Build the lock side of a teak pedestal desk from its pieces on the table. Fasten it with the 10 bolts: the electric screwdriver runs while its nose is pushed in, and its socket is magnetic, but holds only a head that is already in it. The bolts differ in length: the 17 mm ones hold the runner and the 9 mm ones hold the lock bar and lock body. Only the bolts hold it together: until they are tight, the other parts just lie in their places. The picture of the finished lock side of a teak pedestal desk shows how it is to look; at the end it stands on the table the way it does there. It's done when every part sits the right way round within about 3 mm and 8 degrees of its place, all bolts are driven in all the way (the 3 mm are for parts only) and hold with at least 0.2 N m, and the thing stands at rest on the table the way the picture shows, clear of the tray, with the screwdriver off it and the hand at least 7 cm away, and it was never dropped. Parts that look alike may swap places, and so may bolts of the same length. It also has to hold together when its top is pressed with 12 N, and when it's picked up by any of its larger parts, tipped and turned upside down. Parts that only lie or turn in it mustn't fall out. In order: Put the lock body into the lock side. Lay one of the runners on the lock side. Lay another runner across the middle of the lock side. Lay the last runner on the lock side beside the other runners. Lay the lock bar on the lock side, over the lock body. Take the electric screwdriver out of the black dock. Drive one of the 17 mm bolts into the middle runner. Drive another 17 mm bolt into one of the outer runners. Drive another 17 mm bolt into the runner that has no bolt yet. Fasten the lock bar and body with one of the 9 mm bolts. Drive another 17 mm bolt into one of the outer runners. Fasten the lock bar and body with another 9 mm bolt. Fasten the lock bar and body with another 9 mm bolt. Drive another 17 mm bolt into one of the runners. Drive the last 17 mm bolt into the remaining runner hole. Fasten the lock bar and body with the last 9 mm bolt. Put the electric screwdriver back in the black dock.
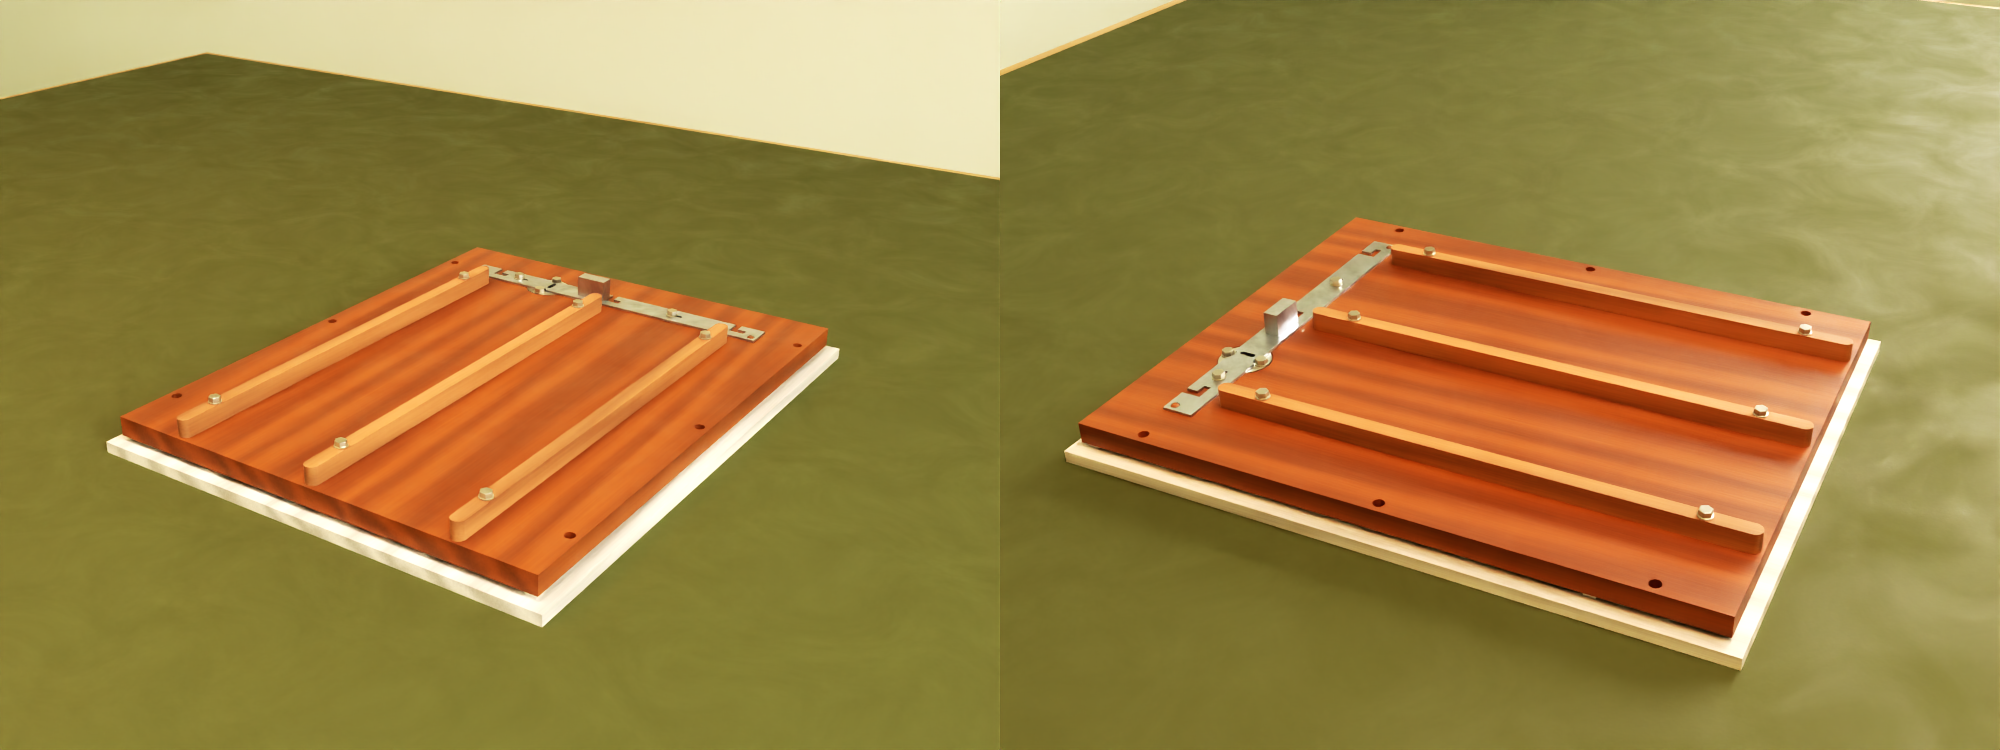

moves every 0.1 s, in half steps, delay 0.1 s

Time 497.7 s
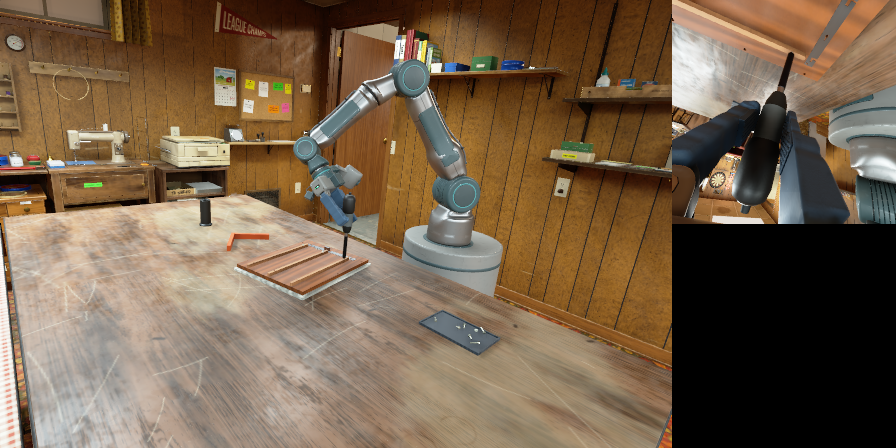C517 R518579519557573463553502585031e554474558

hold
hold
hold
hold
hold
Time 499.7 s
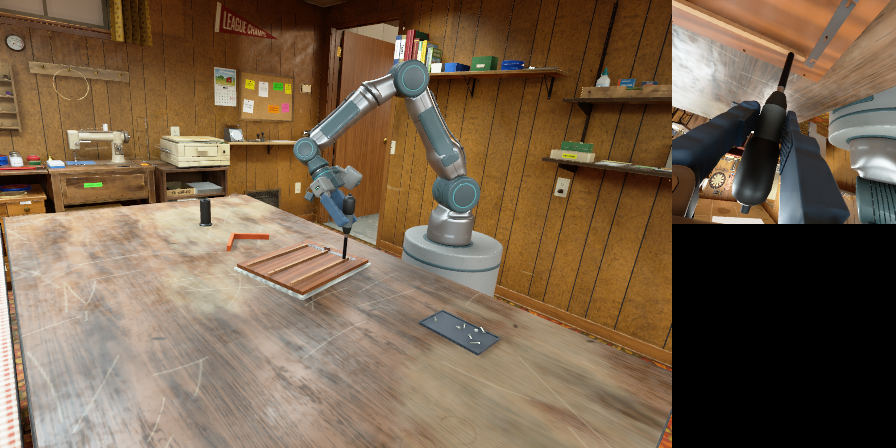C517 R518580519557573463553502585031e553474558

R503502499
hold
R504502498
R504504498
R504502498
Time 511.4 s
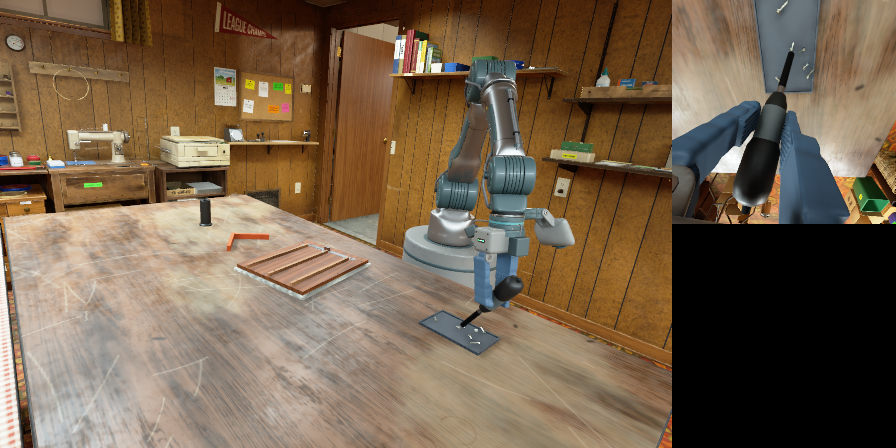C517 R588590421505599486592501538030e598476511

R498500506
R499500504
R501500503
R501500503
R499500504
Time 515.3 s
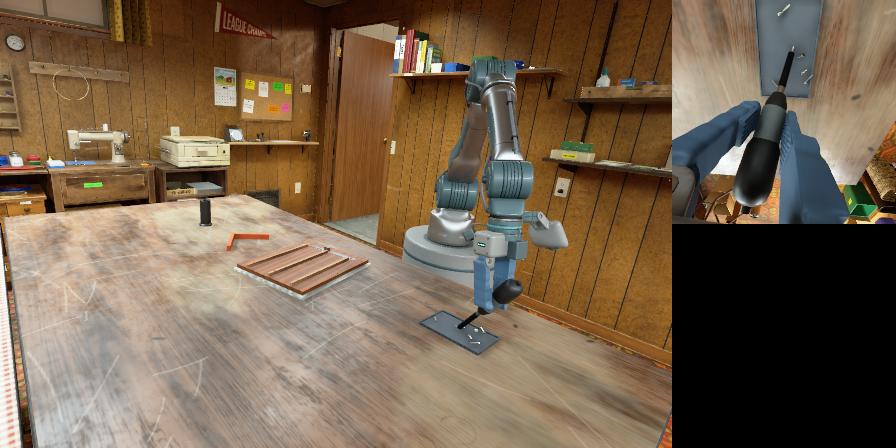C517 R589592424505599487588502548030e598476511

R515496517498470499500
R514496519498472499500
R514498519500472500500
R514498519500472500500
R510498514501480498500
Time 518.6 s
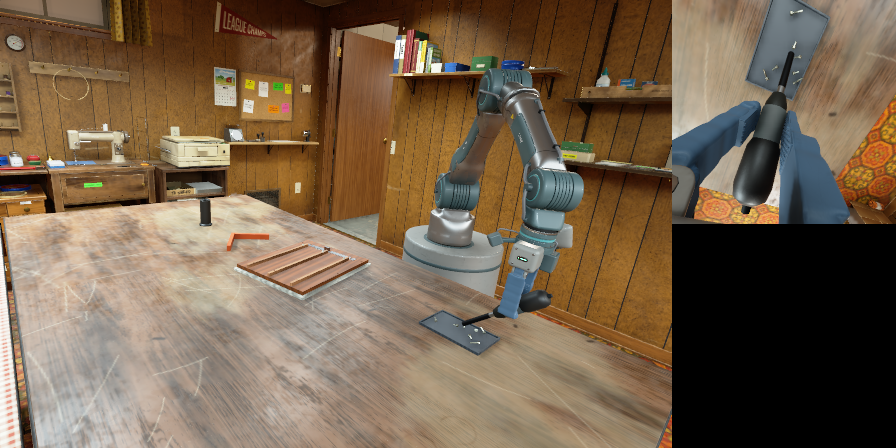C517 R598595424492599509567498574030e605483501

R511510495510500514500
R509510494509500516500
R509510494507500514500
R512510493507500514500
R511508495507500512500
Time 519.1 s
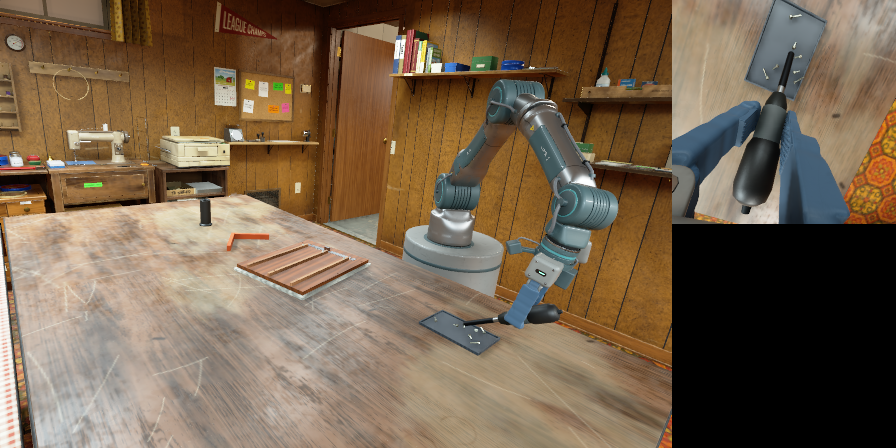C517 R601598422480596518567500574030e610490494

R507506497504500508500
hold
hold
hold
hold
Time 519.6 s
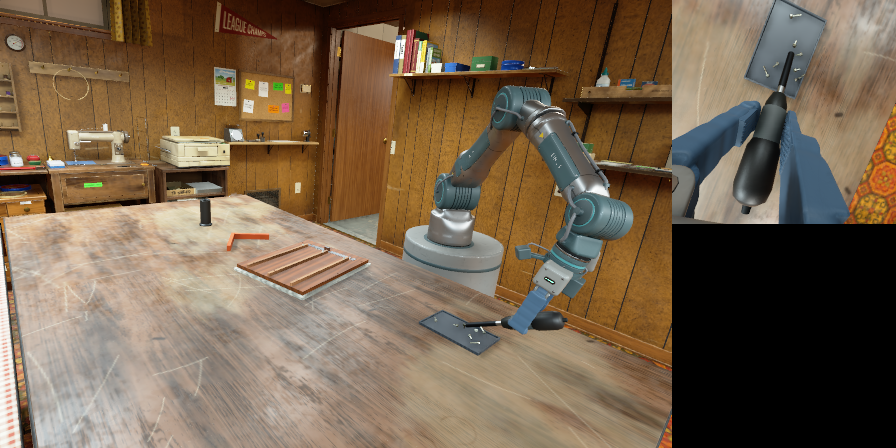C517 R602600421477595520567501574030e612492492

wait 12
R499496502
R494496501502506501500
R490496501502510501500
R488496499500510500500
R490496501499510502500
R490496501499510502500
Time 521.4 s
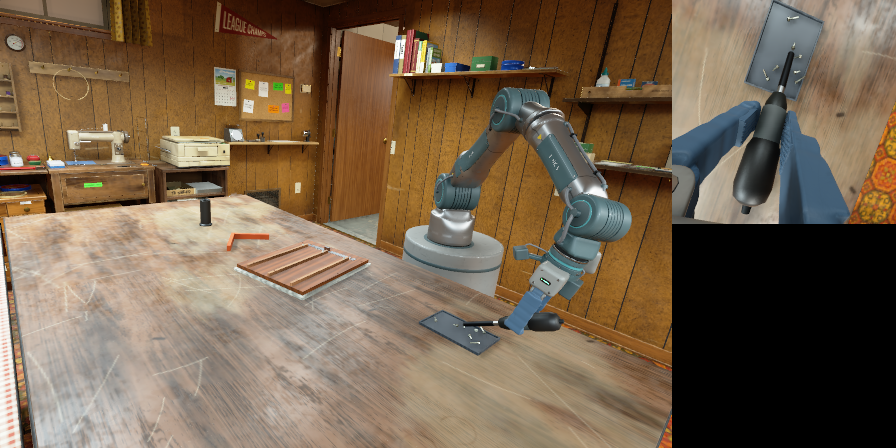C517 R600600421478595522572501570030e610493491

R490498501500510500500
R488498499500508500500
R487498501500508500500
R489498502499510502500
R492498504
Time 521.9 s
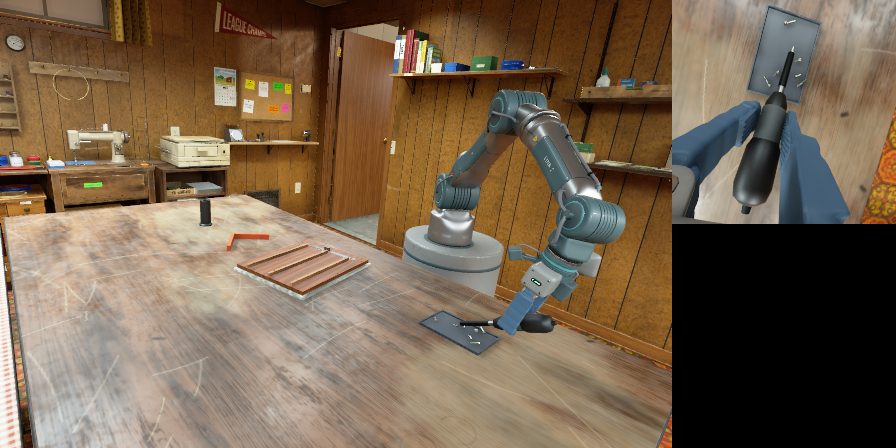C517 R596600421479595524578501563030e608495490

R497498505
R498498503
R498500503
R499500504500502500500
R501500503
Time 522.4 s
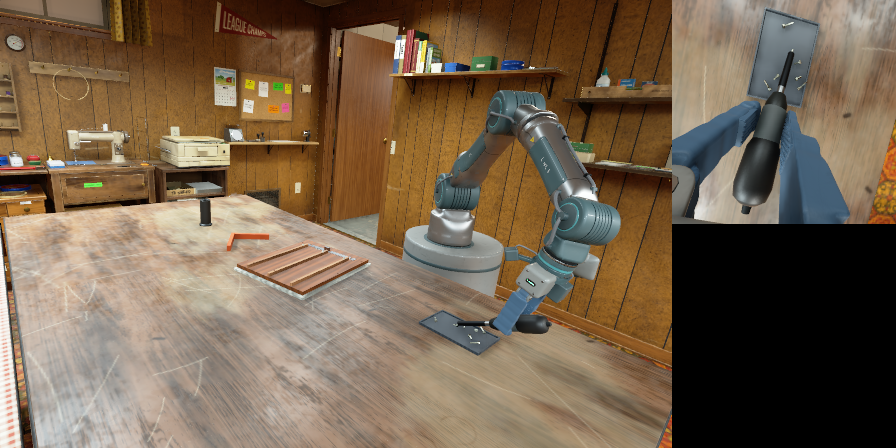C517 R596601421479595525579501562030e608495490

R499498502
hold
R498496503
R501498503
hold
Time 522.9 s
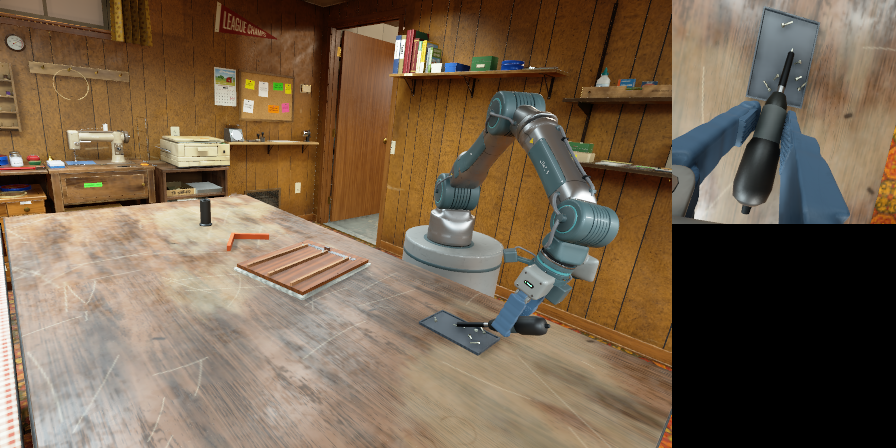C517 R595602421479595525579501561030e608495489

R501500503
hold
hold
R501496503
R499498504
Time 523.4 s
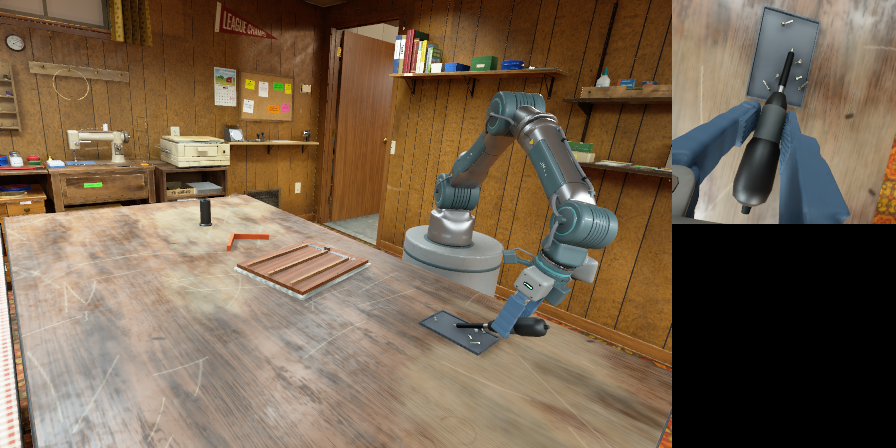C517 R595603421479595525579501561030e608496489

R499500504
R499500504498500499500
R501496503500500500500
R501494503498500499500
hold
hold
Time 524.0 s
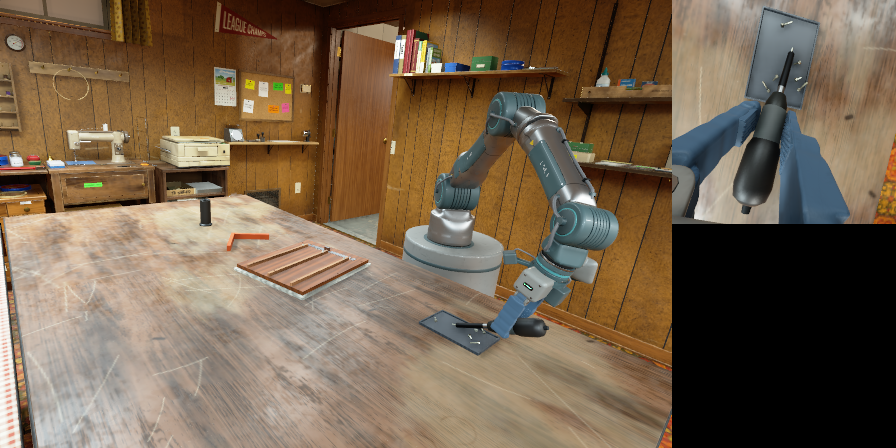C517 R595603422479595525579501561030e608495489

hold
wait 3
R501496503498500499500
R499498504
R497498505
R496498507
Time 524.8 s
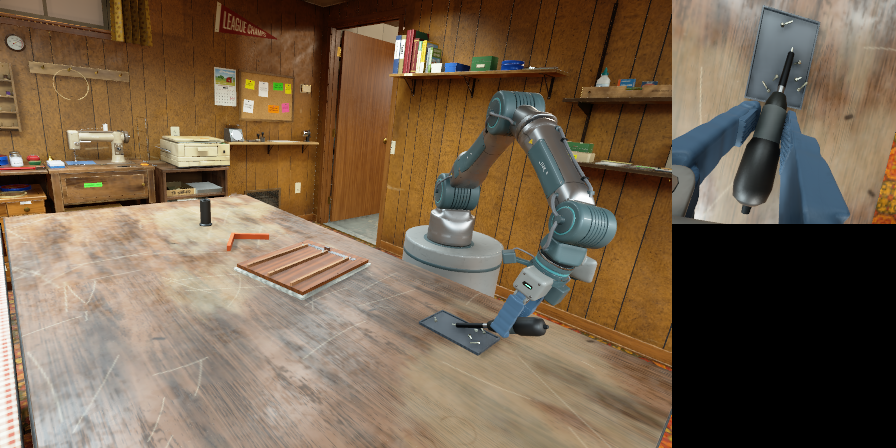C517 R595603422479595525579501561030e608495489

R493496510
R493496514
R491496513
R490498515
R490498515
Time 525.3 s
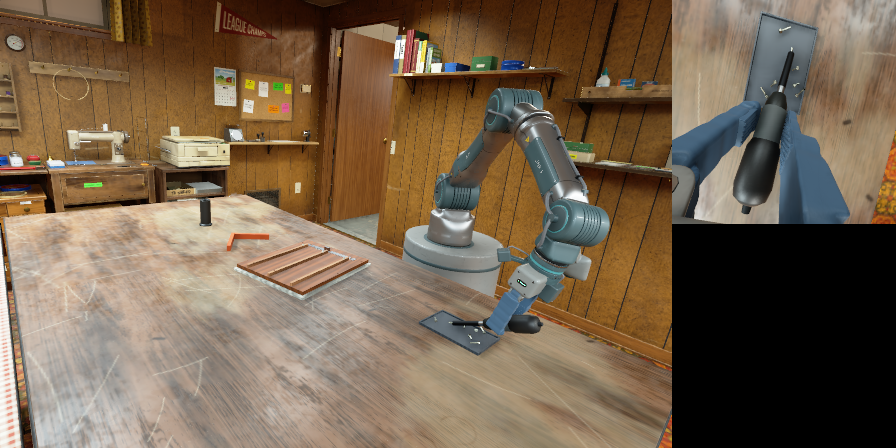C517 R593603425479595525579501561030e607493491

R489496517
R489496517
R489496517
R492496516
R490496515
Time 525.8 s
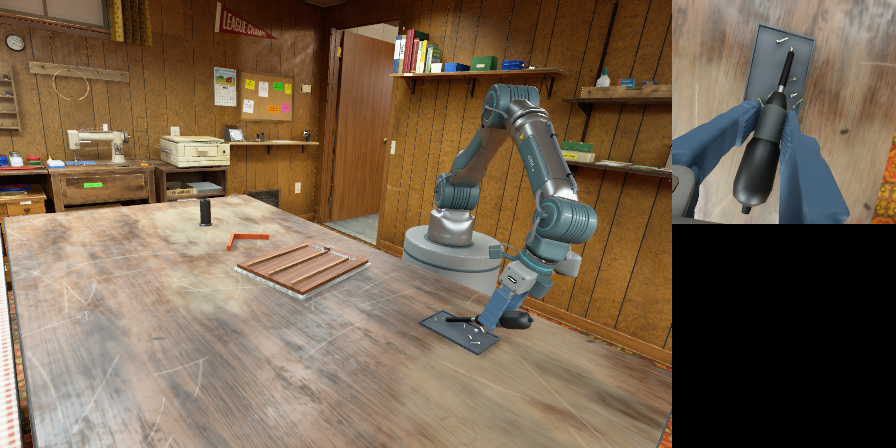C517 R590603428480595525579501561030e605491493

R490496515
R491496513
R492496512
R494496508
R497496508
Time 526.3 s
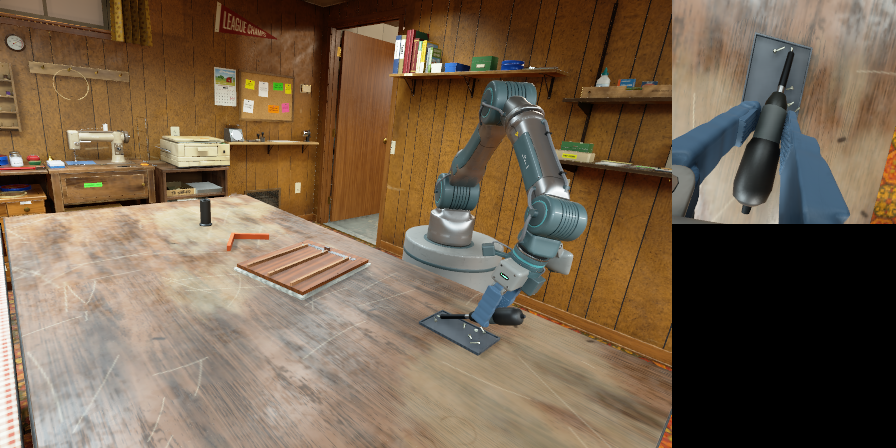C517 R588603431480595525579501561030e604489495

R498498506
hold
hold
R502496501
hold
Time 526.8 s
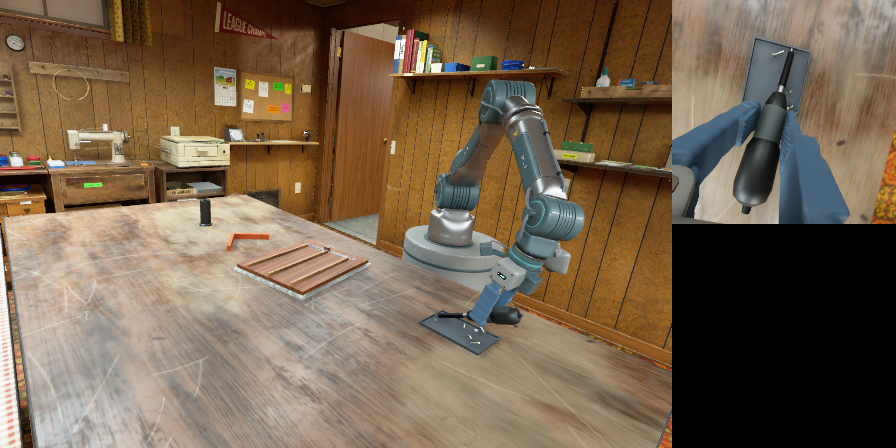C517 R588603431479595525579501561030e604489495

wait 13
R499496504
hold
hold
hold
hold
hold
hold
hold
R498496503
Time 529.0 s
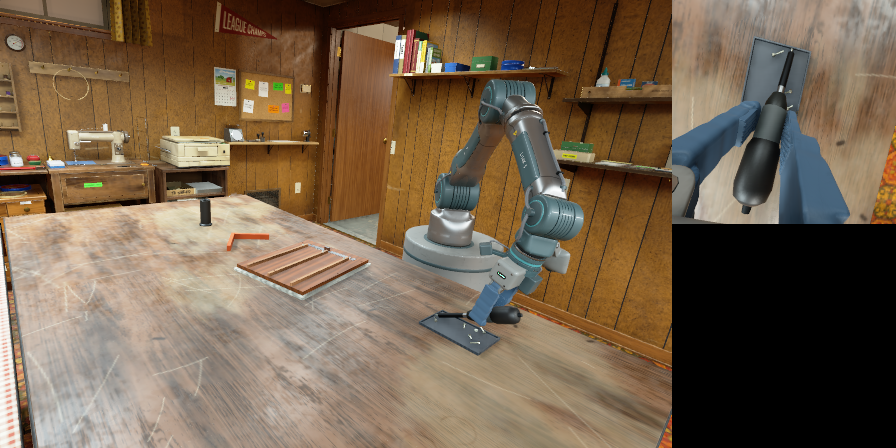C517 R588603432480595525579501561030e604489495

hold
hold
R501498503
hold
hold
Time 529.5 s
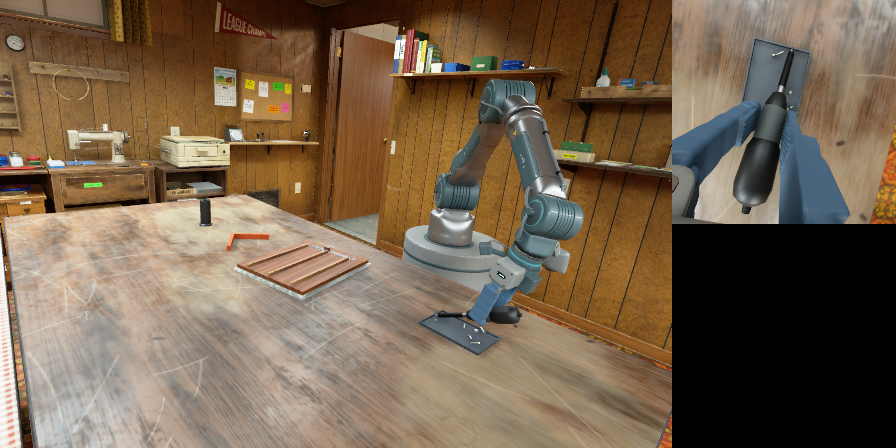C517 R588603432479595525579501561030e604489495

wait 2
R499496504
hold
R498494503
hold
R498494503
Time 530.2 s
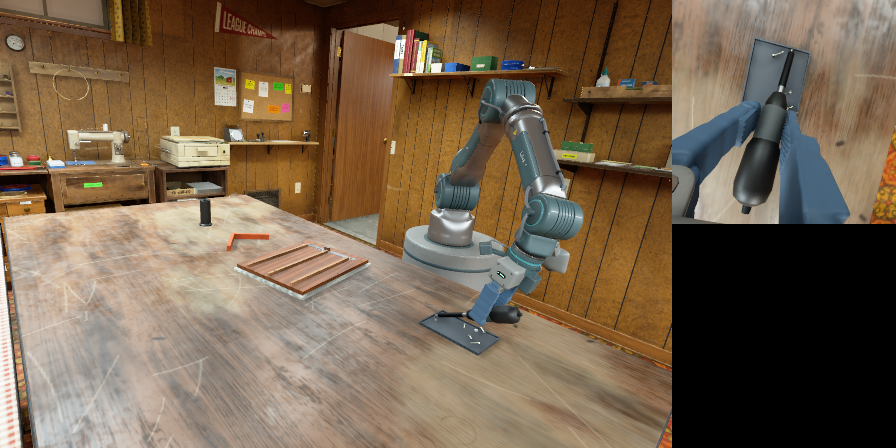C517 R588602432480595525579501561030e604488496

R499494504
R499492504
hold
R498492506
hold
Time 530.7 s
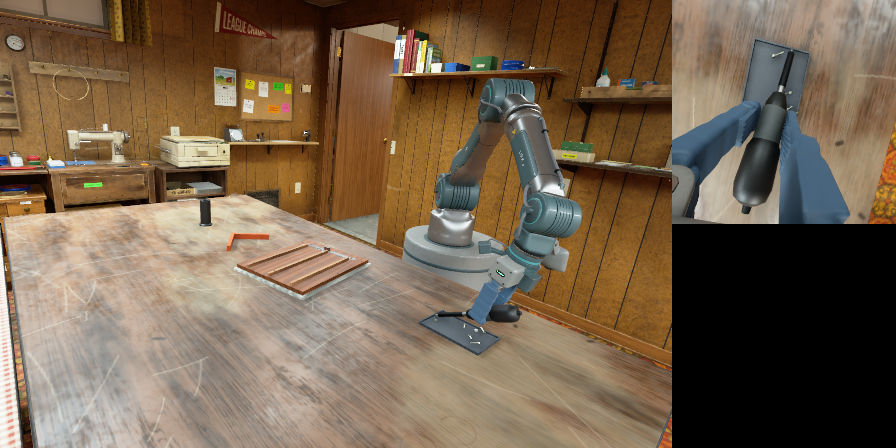C517 R587602432480595524579501561030e604488496

hold
hold
hold
hold
hold
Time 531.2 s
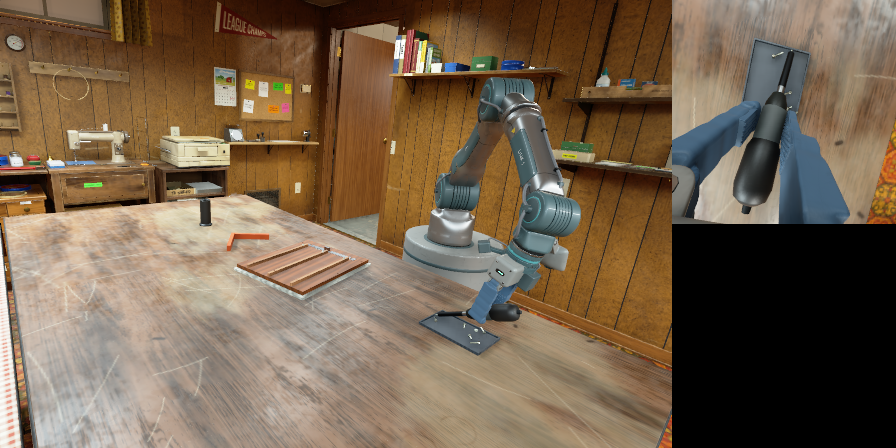C517 R587602432480595524579501561030e604488497

R498496503503500502500
R496498502505500503500
hold
R498496503502500504500
R501494506
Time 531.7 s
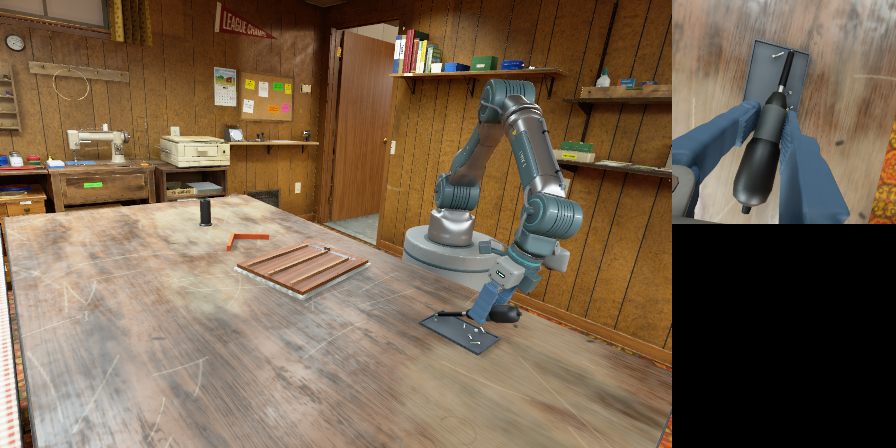C517 R587602432480595525579501561030e604489496

R500494507
hold
R497494505
hold
hold
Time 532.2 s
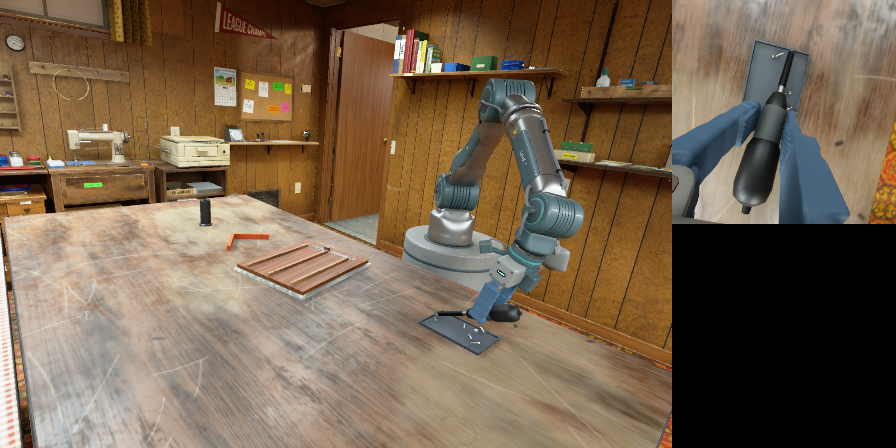C517 R587602432480595525579501561030e604488496

hold
hold
hold
hold
R499496504
R501494503
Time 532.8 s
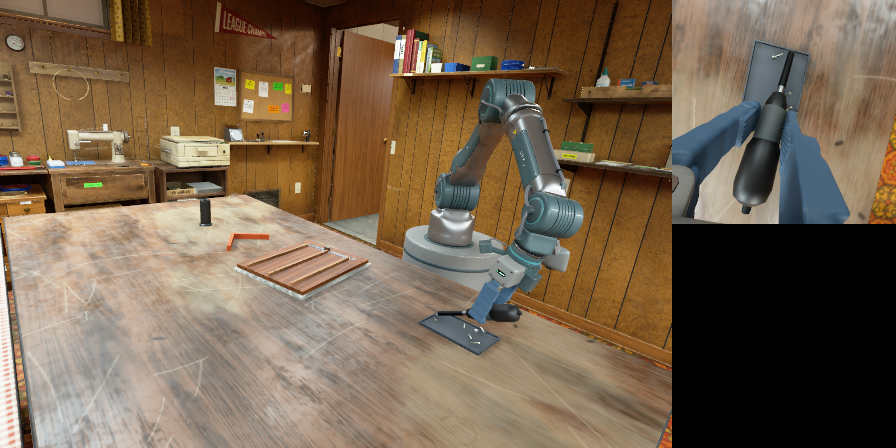C517 R587602432479595525579501561030e604488496

R502494501
R503492499
R504492498
R503492495
R503492492
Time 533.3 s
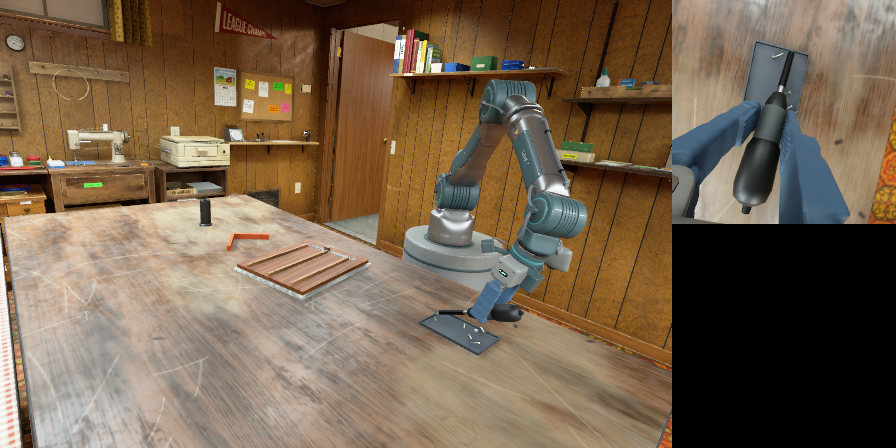C517 R588601431479594526579501561030e604489495

R503492492
R503490492
R500492493
R499492494
R498494499
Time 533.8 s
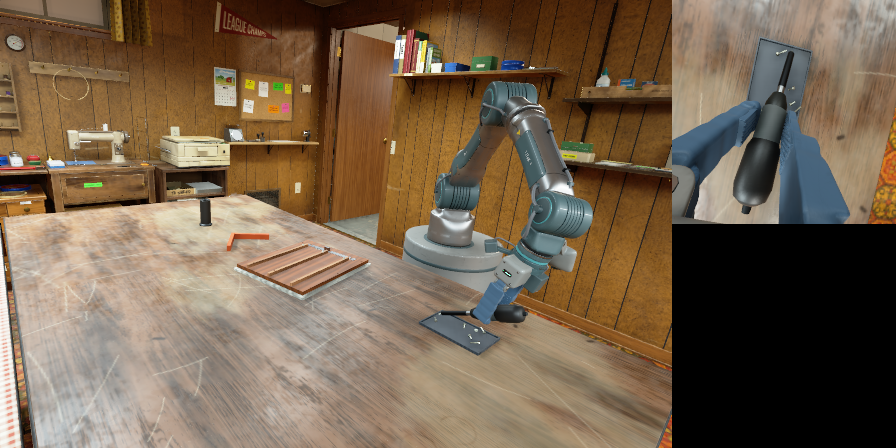C517 R588600429479594526579501561030e605490494

hold
hold
hold
hold
hold
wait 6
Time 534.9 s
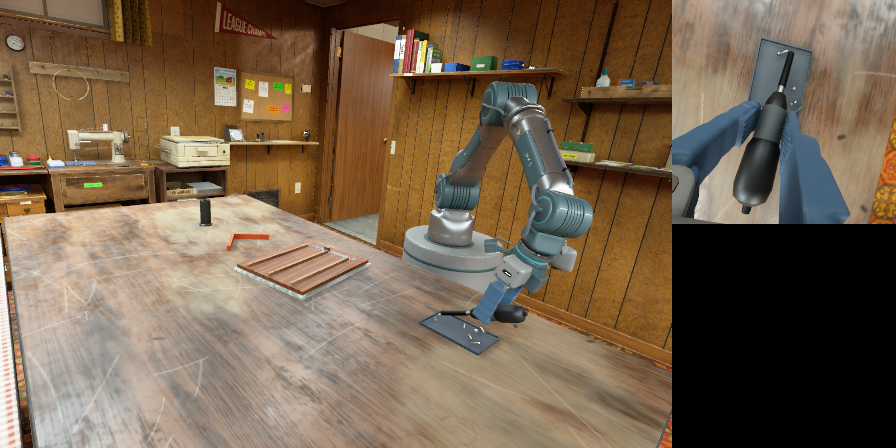C517 R588600429479594526579501561030e605490494

hold
hold
hold
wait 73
R506494499
R514492497498500499500
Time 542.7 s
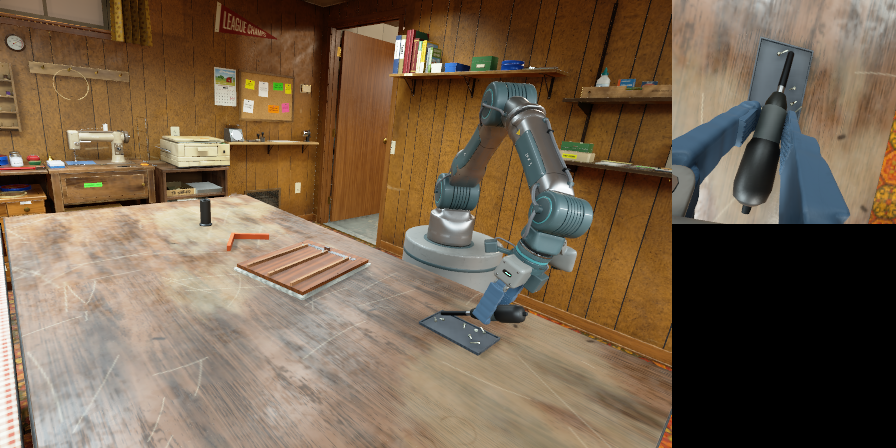C517 R588600428479594526579501561030e605490494

R517492497
R511496498
R506498499
hold
hold
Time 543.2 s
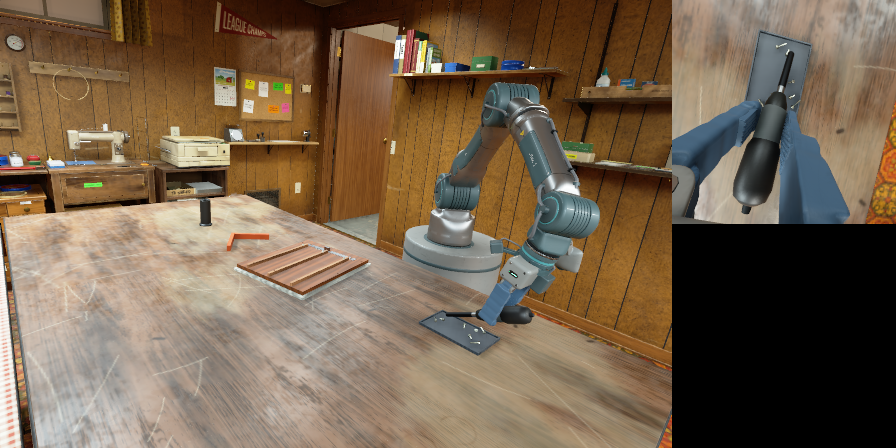C517 R591600427479594526579501561030e606491494

hold
hold
R501496503
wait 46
R499490502495502497500
R494480501489502491500
R489470502481504485500
R483466503476508482500
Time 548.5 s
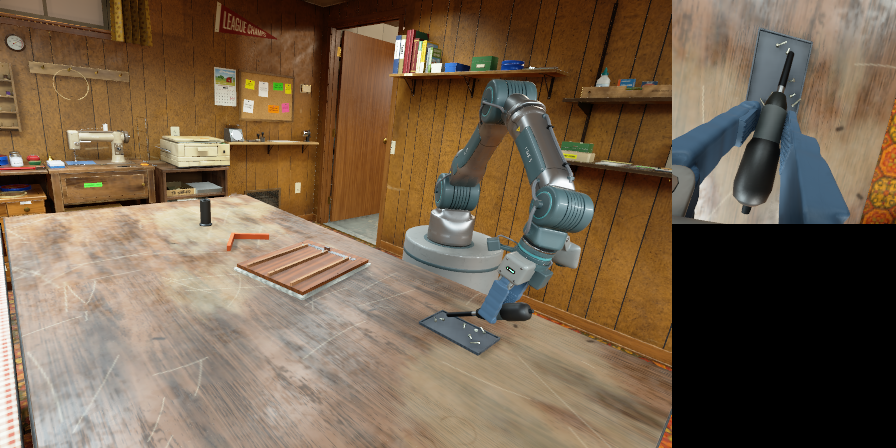C517 R590597427485597519580500560030e603487498

R481464504473510479500
R478466507471510478500
R480470508472508481500
R484476509476508486500
R490482508479508491500
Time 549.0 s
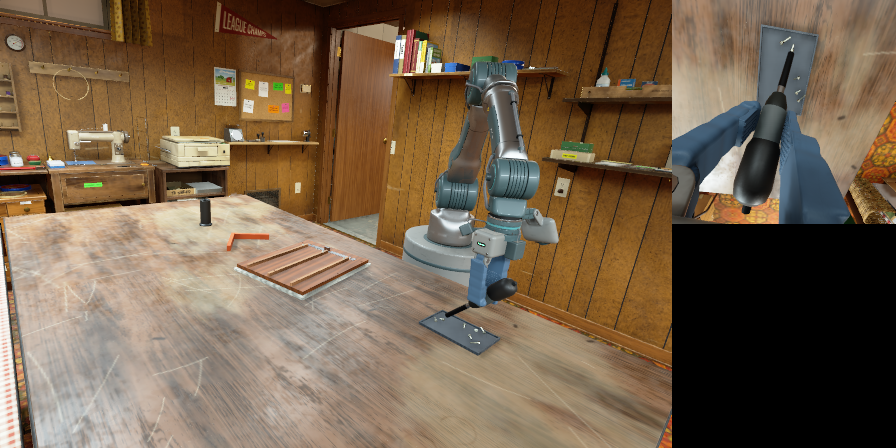C517 R585590428503600495585500553030e597476511

R493486507483508493500
R494490508487506494500
R494494508491504496500
hold
R499496504
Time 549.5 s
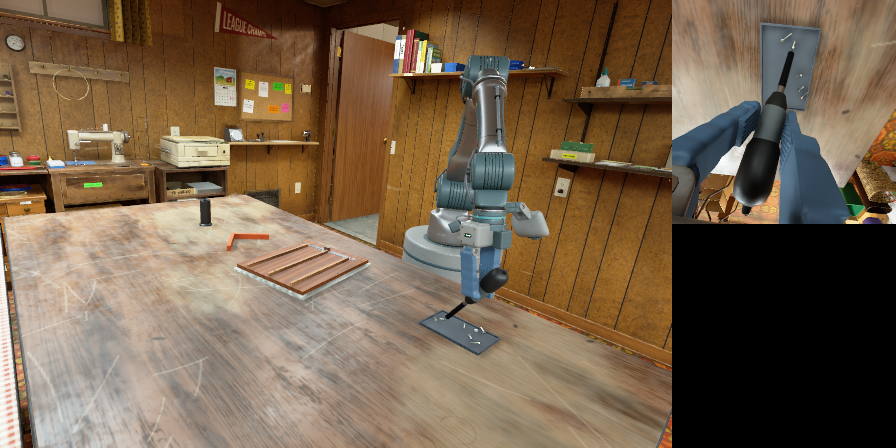C517 R584589430506599486587502550030e596473517

hold
R501496503498500499500
hold
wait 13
R497494505
R496494507
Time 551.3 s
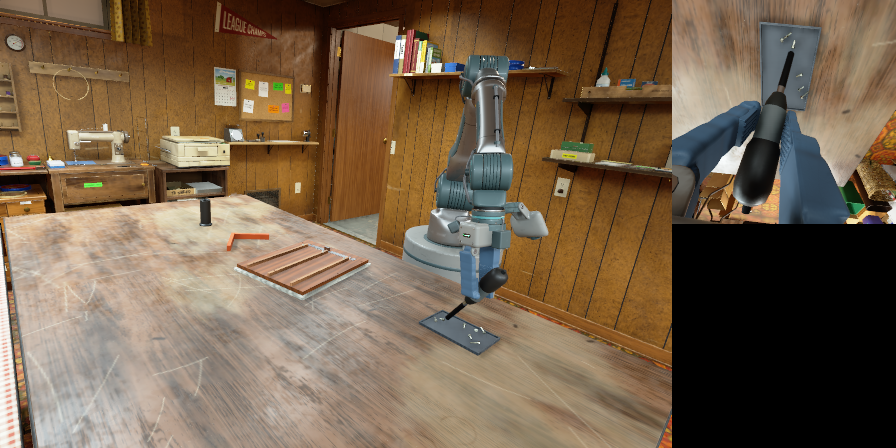C517 R584590430507599485587501550030e596473517

R496496509
R498498511
R496500509
hold
R498498506
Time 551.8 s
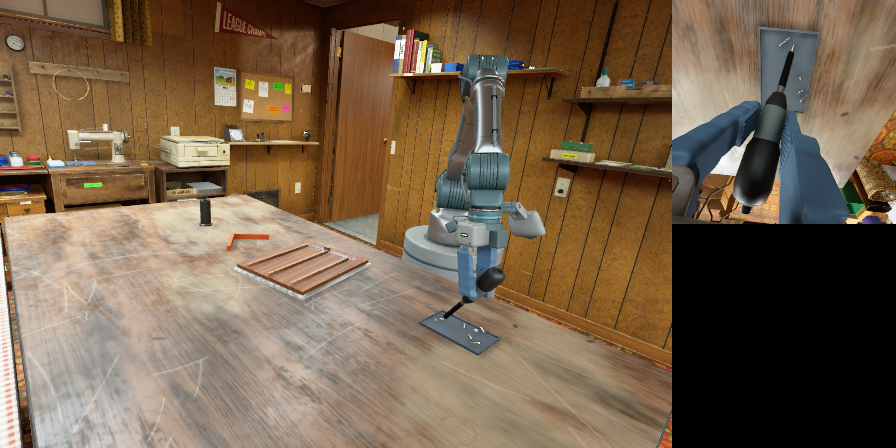C517 R582590431507599485587501550030e595472518

R498498506
R498498506
R499498504
hold
R502498504
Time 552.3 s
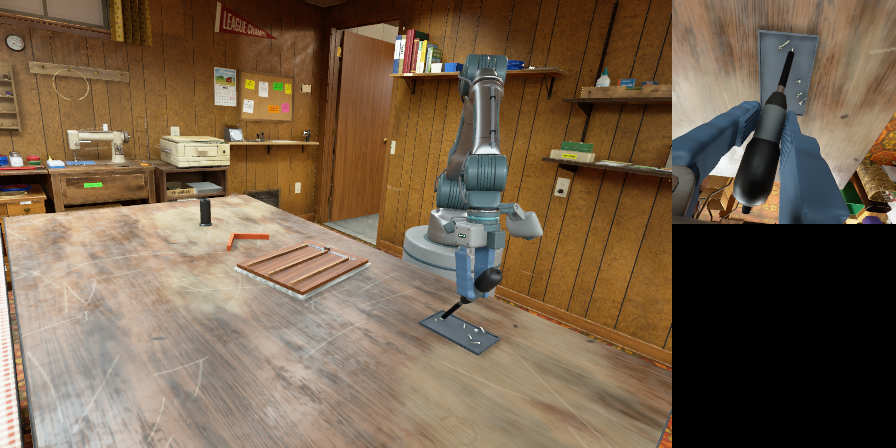C517 R582591432507599485587501550030e595472518

R501498503
R501498503
R498498503
R499498504
R499498504
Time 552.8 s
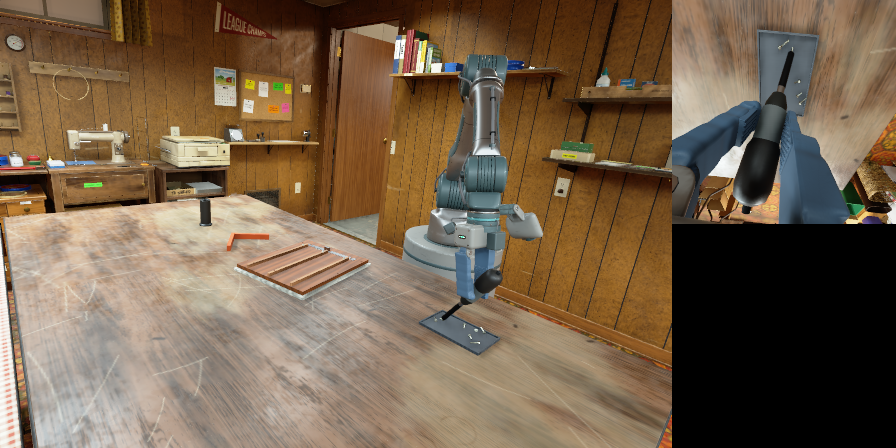C517 R582591432507599485587501550030e595472518

R499498504
hold
R499498504
R502496501
hold
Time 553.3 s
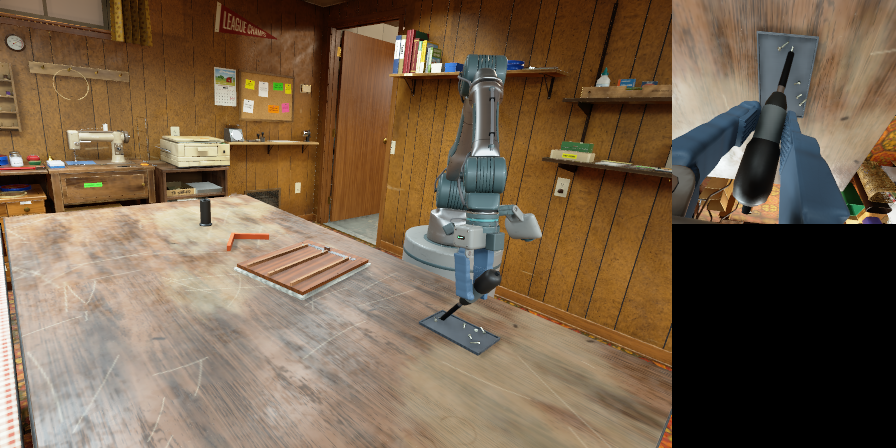C517 R582592432507599485587501550030e595472517

hold
hold
hold
hold
hold
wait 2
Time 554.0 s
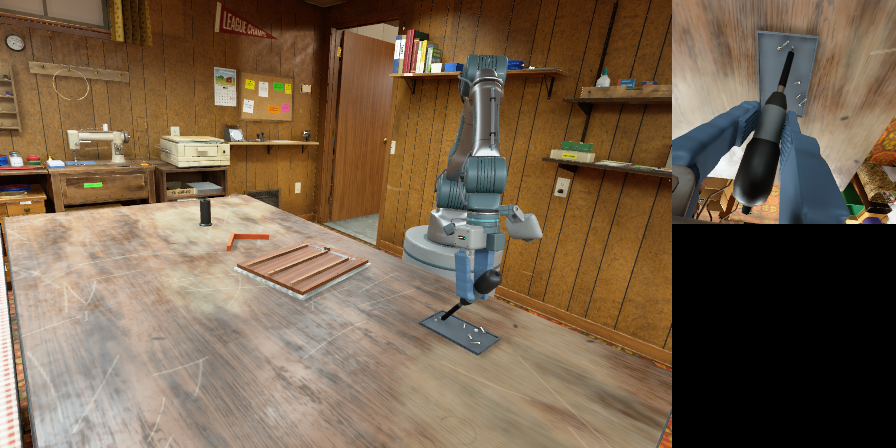C517 R582592432507599486587501550030e595472517

hold
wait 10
R501496503500498500500
R502498504500496500500
R504498505498492499500
R506496509498488499500
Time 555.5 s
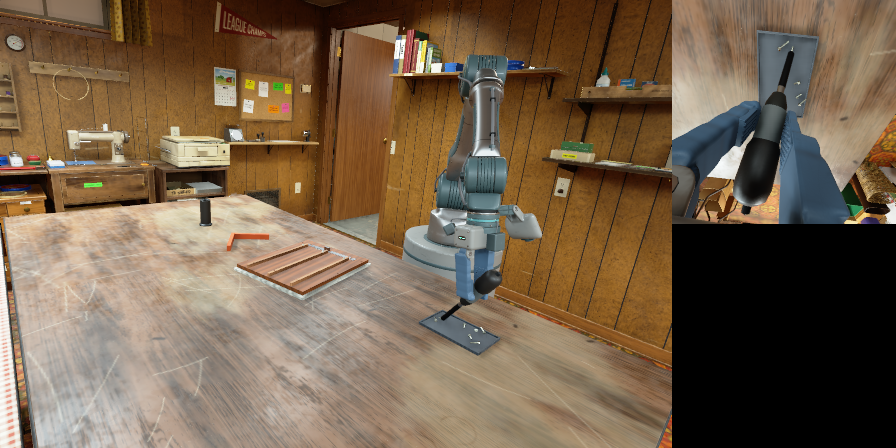C517 R583592432507599486585501552030e595472517

R508496510498484499500
R509498511498482499500
R510498514500480500500
R510496514500480500500
R508496513498484499500
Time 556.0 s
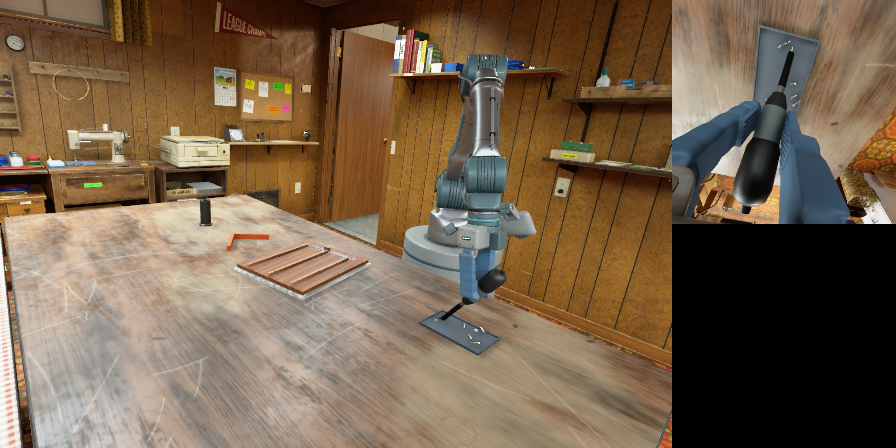C517 R585592435509599487577501564030e596472518

R504496508498492499500
hold
hold
hold
hold
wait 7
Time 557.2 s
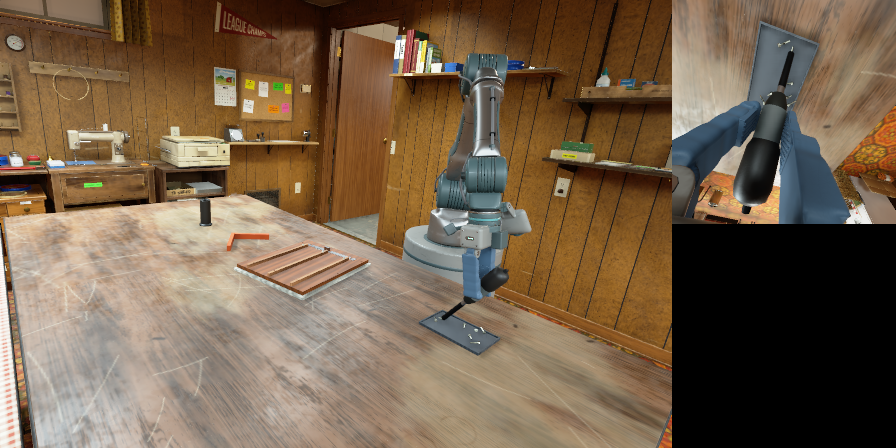C517 R585592436510599488573501568030e596471519

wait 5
R502496501500500500500
R504496498503500502500
R504496493507498504500
R507500490513498506500
R508504488516498508500
R508508491515500510500
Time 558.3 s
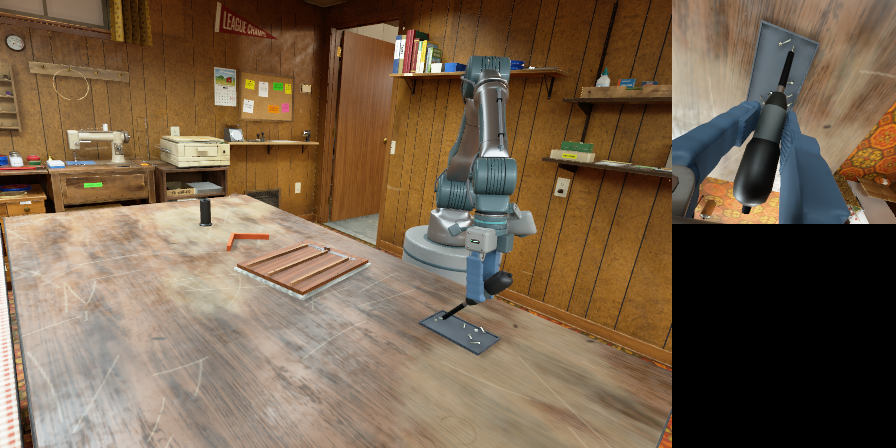C517 R587593433506600496573498569030e597475513

R507506493514500512500
R509506494513498513500
R508506491513498513500
R510510492513500513500
R509510494511500512500
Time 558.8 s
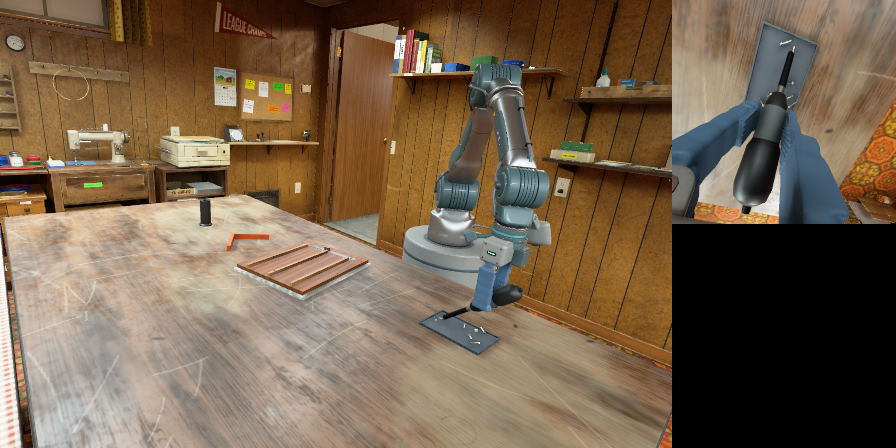C517 R589596431494599510573497568030e600480505

R509510494511500512500
R507510497510500514500
R507508497511500517500
R508506498509500516500
R506506499508500513500
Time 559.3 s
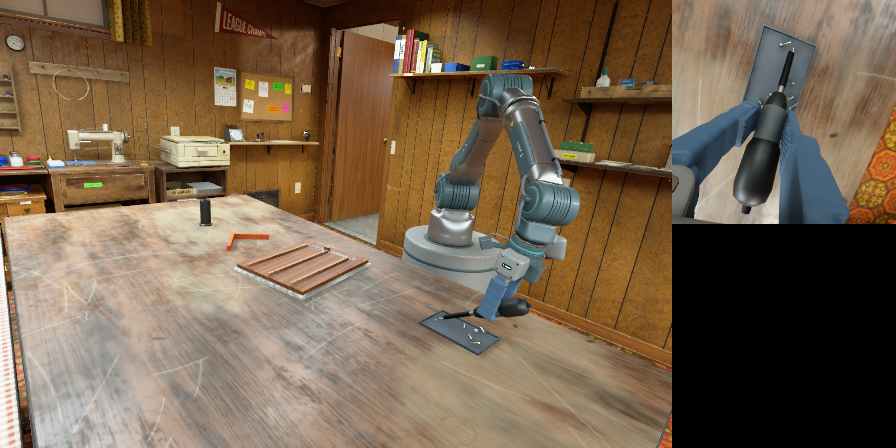C517 R591599429482597519573500568030e605486498

R504506501506500509500
R502502501
hold
hold
hold
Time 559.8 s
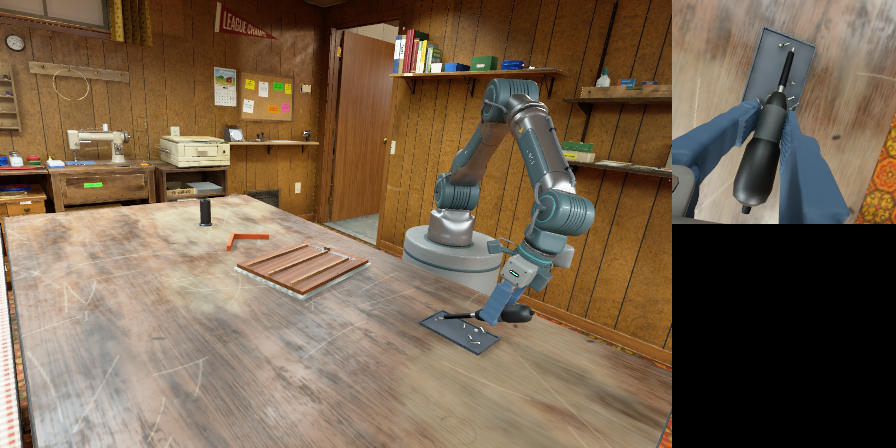C517 R591600429479595522573501568030e606488496

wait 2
R501498503
R499500504
R498502503
R498500503
hold
R499498504
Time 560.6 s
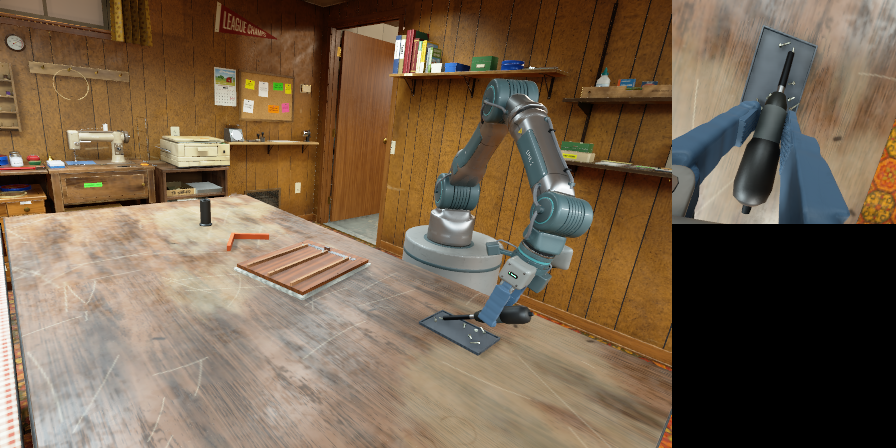C517 R591602429479595522573501568030e606488496

hold
R501498503
R501498503
R501500503
hold
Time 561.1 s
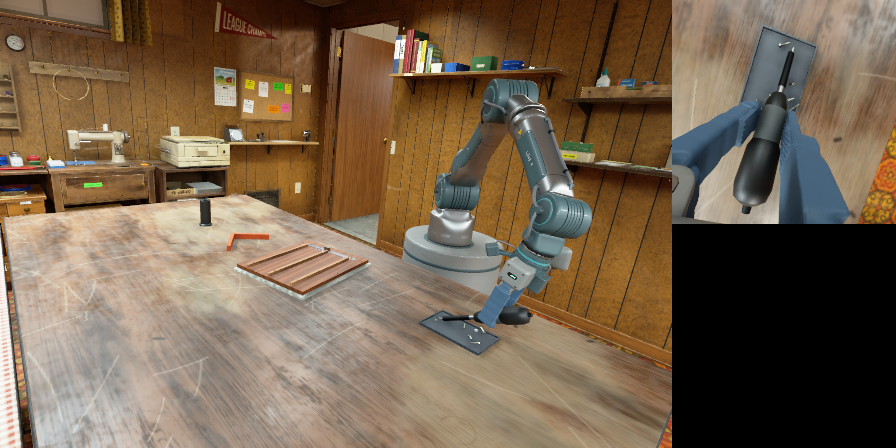C517 R591602430479595522573501568030e606488496

R501496503
R502494501
hold
hold
hold
